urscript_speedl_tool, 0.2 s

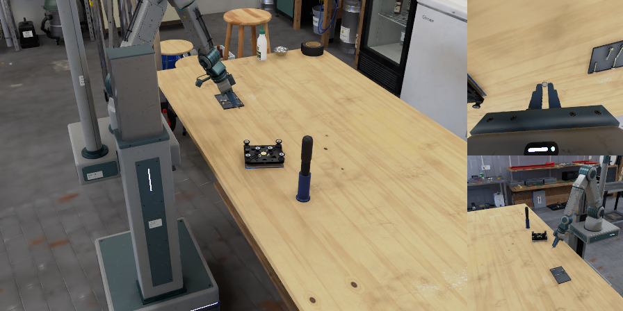R -11 901 1822, 41 91 11, -16 -4 99, 11. Base. Camera 1006, -1 54 84, 100 1 0

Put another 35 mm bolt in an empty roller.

speedl(in_tool([-0.020, -0.046, -0.007, 0.00, 0.15, 0.07]), a=5)
rq_move(255)
set_base([0.000, 0.000, 0.00])
